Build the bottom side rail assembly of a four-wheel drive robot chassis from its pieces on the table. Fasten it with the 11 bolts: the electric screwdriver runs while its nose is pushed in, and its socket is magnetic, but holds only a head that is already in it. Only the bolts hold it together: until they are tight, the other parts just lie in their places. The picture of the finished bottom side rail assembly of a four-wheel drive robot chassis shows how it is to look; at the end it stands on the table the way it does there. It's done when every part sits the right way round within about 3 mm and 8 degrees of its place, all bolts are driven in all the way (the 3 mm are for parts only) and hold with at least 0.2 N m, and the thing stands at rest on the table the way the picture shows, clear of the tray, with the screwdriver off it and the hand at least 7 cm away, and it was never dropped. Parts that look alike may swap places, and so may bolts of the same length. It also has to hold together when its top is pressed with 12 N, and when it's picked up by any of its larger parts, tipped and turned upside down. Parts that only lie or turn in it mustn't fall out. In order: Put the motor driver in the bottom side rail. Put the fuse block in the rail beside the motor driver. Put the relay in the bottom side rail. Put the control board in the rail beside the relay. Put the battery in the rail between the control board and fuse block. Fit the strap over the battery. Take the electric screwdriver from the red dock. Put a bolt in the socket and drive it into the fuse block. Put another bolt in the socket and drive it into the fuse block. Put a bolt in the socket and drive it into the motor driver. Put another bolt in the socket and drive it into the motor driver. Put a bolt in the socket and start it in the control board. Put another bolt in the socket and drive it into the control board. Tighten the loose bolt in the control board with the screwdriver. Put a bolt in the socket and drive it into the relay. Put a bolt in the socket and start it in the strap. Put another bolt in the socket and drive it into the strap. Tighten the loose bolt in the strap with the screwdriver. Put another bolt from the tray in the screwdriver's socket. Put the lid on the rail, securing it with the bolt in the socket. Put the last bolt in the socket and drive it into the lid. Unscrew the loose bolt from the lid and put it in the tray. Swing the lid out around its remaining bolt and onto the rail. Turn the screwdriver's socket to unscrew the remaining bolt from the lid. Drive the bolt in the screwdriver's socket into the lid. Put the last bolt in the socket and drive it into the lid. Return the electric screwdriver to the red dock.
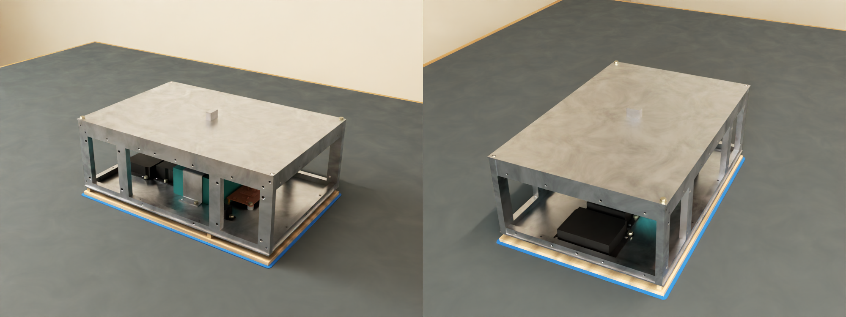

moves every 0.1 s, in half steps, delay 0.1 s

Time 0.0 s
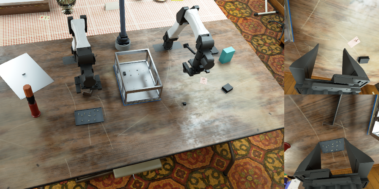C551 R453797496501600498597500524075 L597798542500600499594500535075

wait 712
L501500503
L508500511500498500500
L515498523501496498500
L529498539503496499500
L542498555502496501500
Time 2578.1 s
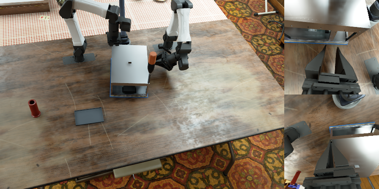C551 R481795581498600499599502514005 L543809567429570510511498599033

hold
hold
hold
hold
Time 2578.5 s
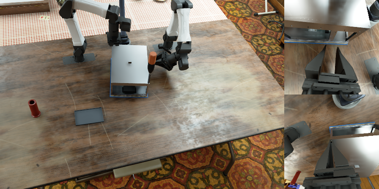C551 R481795581498600499599502514005 L543809567429570510511498599033

hold
hold
hold
hold
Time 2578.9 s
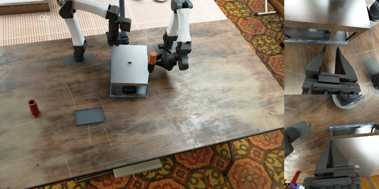C551 R481795581498600499599502514005 L543809567429570510511498599033

hold
hold
hold
hold
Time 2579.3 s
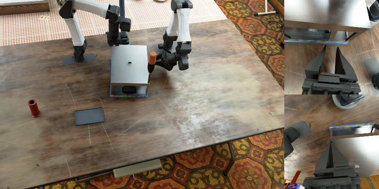C551 R481795581498600499599502514005 L543809567429570510511498599033

hold
hold
hold
hold
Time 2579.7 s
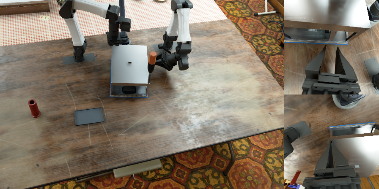C551 R481795581498600499599502514005 L543809567429570510511498599033

hold
hold
hold
hold
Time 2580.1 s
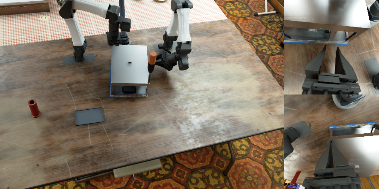C551 R481795581498600499599502514005 L543809567429570510511498599033

hold
hold
hold
hold
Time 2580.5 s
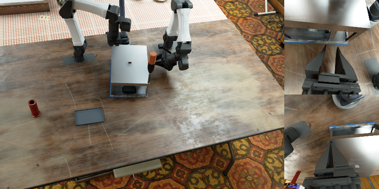C551 R481795581498600499599502514005 L543809567429570510511498599033

hold
hold
hold
R498500499500478500500
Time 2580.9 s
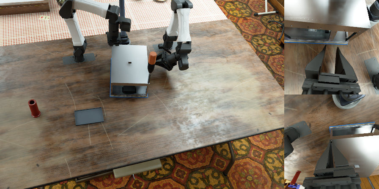C551 R481795581498600499599502514005 L543809567429570510511498599033

R498500499500446500500
R498500499499422502500
R498502499499412502500
R498502499501408503500
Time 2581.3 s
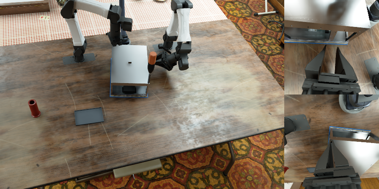C551 R481795581499600499594501534005 L543809567429570510511498599033

R498502499501410503500
R498502499501410503500
R497502501501410503500
R497502501501408503500
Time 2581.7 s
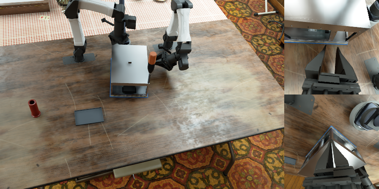C551 R481795581500600497553503585005 L543809567429570510511498599033

R497502501502408501500
R497502501502408501500
R497502501501410503500
R496502503501410503500
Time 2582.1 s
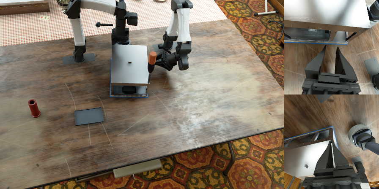C551 R482795581501600497495503600005 L543809567429570510511498599033

R496500503501410503500
R495498502501410503500
R495500502503410504500
R494500504503410504500
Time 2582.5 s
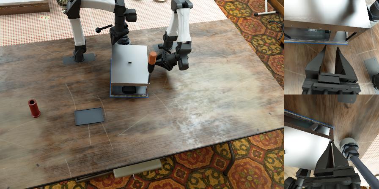C551 R482795581503600497440504580005 L543809567429570510511498599033

R494500504501410503500
R495500502501410503500
R494500504503410504500
R492500503503408504500
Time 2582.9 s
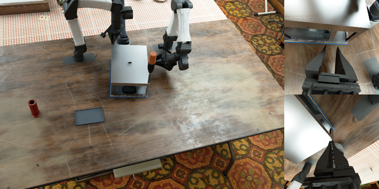C551 R482795582503600498405504532005 L543809567429570510511498599033

R492500503501430503500
R493498501501464503500
hold
R491500500500498504500
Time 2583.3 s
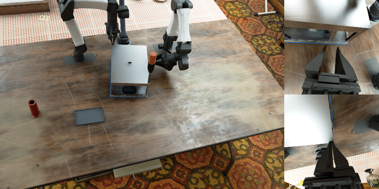C551 R482795582503600500401503487005 L543809567429570510511498599033

R500500500500500500540
R500500500500500500540
R497500501500500500540
R498500499500500500540
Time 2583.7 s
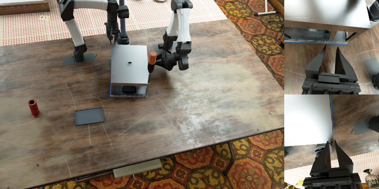C551 R482795582503600500401503486029 L543809567429570510511498599033

R498500499501500503528
hold
R497500501500500500500
R500500500
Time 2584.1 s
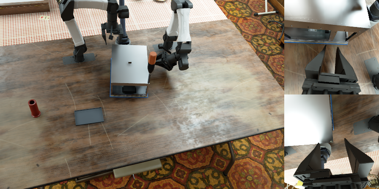C551 R482795582503600500401503486075 L543809567429570510511498599033

hold
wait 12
R500496500
R500492500
R503488499
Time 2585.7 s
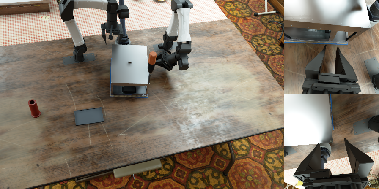C551 R482795582503600500401503486075 L543809567429570510511498599033

R503486499
R502488501
R501488503
R502490501
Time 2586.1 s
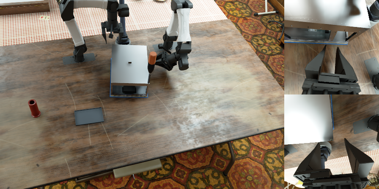C551 R482792582503600500401503486075 L543809567429570510511498599033

hold
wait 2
R498500499
R498500499500516500500
R498500499500538500500
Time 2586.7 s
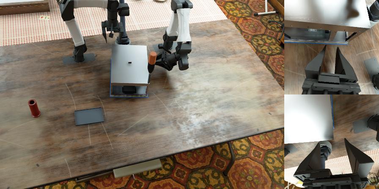C551 R483792582503600500401503487075 L543809567429570510511498599033

R498500499500554500500
R498500499500562500500
R499500497499564502500
R500500500500500500500
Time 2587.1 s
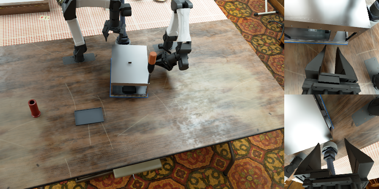C551 R482792582503600499402503522075 L543809567429570510511498599033

hold
hold
hold
hold
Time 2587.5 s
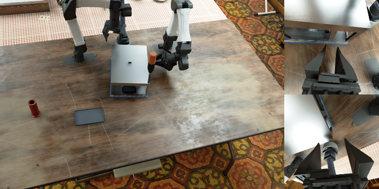C551 R482792582503600499402503517075 L543809567429570510511498599033

hold
R500500500500498500500
R500500500500494500500
R500500500500490500500
R500500500500490500500
R500500500500490500500
R499500502500490500500
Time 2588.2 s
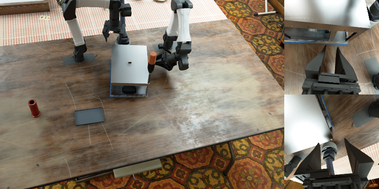C551 R482792582503600499401503512075 L543809567429570510511498599033

R499500502500490500500
R500500500500490500500
R500500500500490500500
hold
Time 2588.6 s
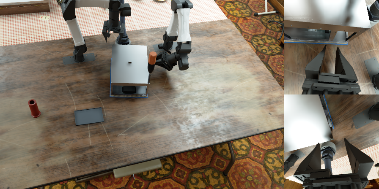C551 R482792582503600500400503506075 L543809567429570510511498599033

hold
hold
hold
R500500500500500500500
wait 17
R500496500
R498492499
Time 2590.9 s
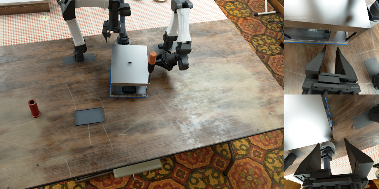C551 R482792582503600500400503504075 L543809567429570510511498599033

R497488501
R499488502
R500486500
R501486498
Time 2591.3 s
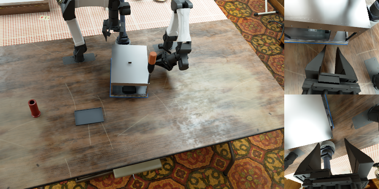C551 R482790582503600500400503503075 L543809567429570510511498599033

R500490500
R500494500
hold
hold
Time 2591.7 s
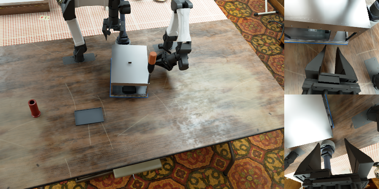C551 R482788582504600500400504503075 L543809567429570510511498599033

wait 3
R502500501499500502500
hold
R500502500501500503500
R498500499501500503500
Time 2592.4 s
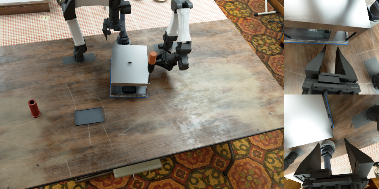C551 R483788583503600500400503504075 L543809567429570510511498599033

hold
R500500500
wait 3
R500500500499516502500
R498500499499540502500
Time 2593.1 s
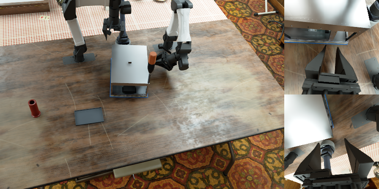C551 R483788583502600500400502504075 L543809567429570510511498599033

R500500500500500500500
hold
hold
hold
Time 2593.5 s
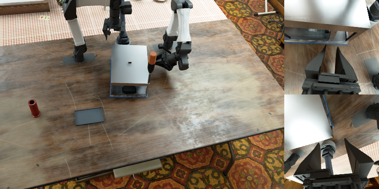C551 R483788582502600499400502507075 L543809567429570510511498599033

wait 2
R500500500500498500500
R500500500500494500500
R498500499500492500500
R500500500500490500500
R500500500500490500500
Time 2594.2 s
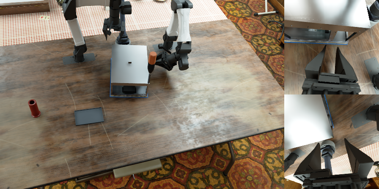C551 R483788582502600500400502504075 L543809567429570510511498599033

R500500500500490500500
R500500500500490500500
R500500500500490500500
R498500499500490500500
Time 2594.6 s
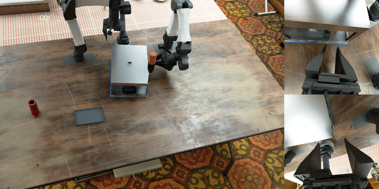C551 R483788582502600500400502498075 L543809567429570510511498599033

R498500499500492500500
hold
hold
hold
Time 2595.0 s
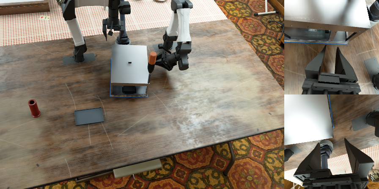C551 R483788582502600500400502493075 L543809567429570510511498599033

R500500500
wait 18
R500498500500500500500
hold
hold
hold
hold
hold
hold
R498500499500516500500
R498500499500540500500
